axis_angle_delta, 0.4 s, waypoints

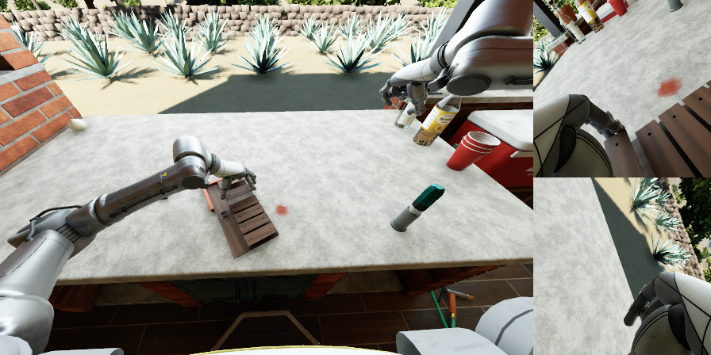R 619 -410 317, 17 -39 -91, 91 42 0, 30, tips 14 19 122, 16 83 124, 7 47 80, -11 44 71. L 552 79 49, 0 -1 -100, -44 90 -1, 99, tips 9 8 134, 26 -108 136, 7 -107 136, -11 -47 60. Base. Camera 135 -5 549, 69 -3 -72, -4 -100 0

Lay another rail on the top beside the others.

right thumb: 0.0 0.0 0.0; index: 0.0 0.0 0.0; middle: 0.0 0.0 0.0; ring: 0.0 0.0 -0.1
left position: 0.0 0.0 -0.8; rotation: 0.60 -0.75 -0.27 0.4; gripper: 8.5; thumb: -0.3 -1.4 0.2; index: 0.0 0.4 0.2; middle: 0.0 0.6 0.0; ring: 0.0 0.0 0.0
base: 0.0 0.0 0.0
